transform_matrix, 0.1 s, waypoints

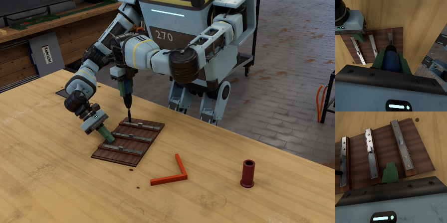R 493 -26 25, -18 69 -70, 97 26 1, 0. L 355 -56 175, -1 0 -100, -100 0 1, 35. Base. Camera 1262 930 836, -66 -56 -50, -63 78 -3
right matrix: -0.188 0.966 -0.176 0.493 0.676 0.258 0.691 -0.026 0.713 0.011 -0.701 0.025; gripper: 0.000
left matrix: -0.005 -1.000 -0.005 0.355 -1.000 0.005 0.003 -0.056 -0.003 0.005 -1.000 0.175; gripper: 0.035
base: 0.000 0.000 0.000

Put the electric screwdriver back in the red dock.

right matrix: -0.186 0.966 -0.180 0.491 0.681 0.259 0.685 -0.027 0.708 0.005 -0.706 0.019
left matrix: -0.005 -1.000 -0.006 0.355 -1.000 0.005 0.003 -0.056 -0.003 0.006 -1.000 0.175; gripper: 0.000
